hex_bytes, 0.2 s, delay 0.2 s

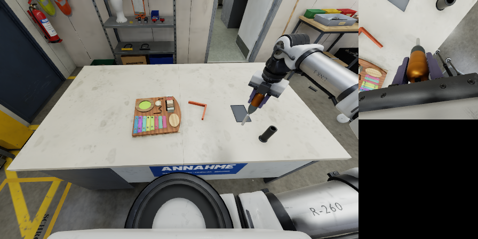R 324 397 401, 1 100 0, 74 -1 -67, 35. Base. Head 0 52. Camera 683, 0 79 62, 100 0 0

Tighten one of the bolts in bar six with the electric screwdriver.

6C86168457F880578AFFF800800800800800
